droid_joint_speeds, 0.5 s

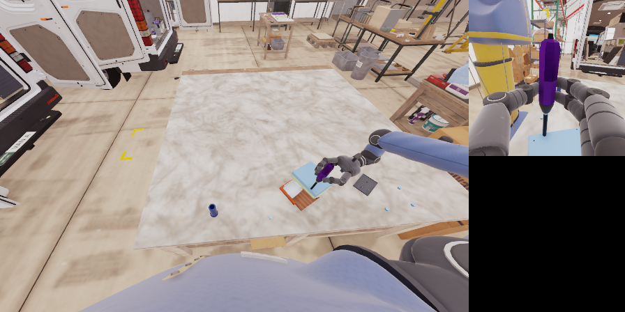R joints 52 76 -80 92 -78 75 76, 478 -441 327, -28 95 -9, 96 28 -1, 23, tips 0 -23 176, 15 23 177, -15 23 177. Torso joints 893. Base. Head -4 51. Camera 129 -14 943, 62 -4 -78, -7 -100 -1

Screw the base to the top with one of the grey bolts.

[0.00, 0.00, 0.00, 0.00, 0.00, 0.00, 0.00, 0.95, 0.000, 0.000, 0.000, 0.000, 0.000, 0.000, 0.000, 0.000, 0.000, 0.000, 0.000, 0.000, 0.000, 0.00, 0.00]
